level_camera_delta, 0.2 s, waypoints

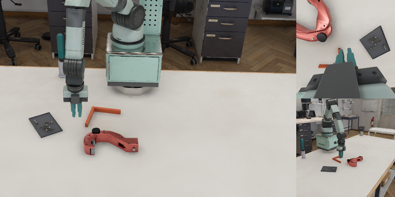R -243 995 1347, 0 100 2, -100 0 -9, 13. Camera 1091, 3 56 83, 100 -5 0

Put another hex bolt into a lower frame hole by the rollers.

R463506515477553503500
